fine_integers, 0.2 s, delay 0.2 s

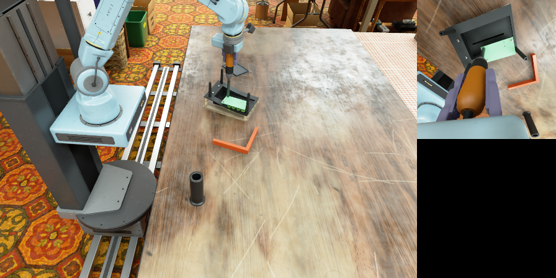R 574 92 977, 8 15 -98, 89 -46 0, 30. Base. Camera 569 -882 1508, -6 72 -69, 100 9 0
57352,9163,97714,-26032,-15776,-2297,2972,0,0,0

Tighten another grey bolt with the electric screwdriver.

57342,9186,97215,-26064,-15785,-2277,2000,5,-9,0
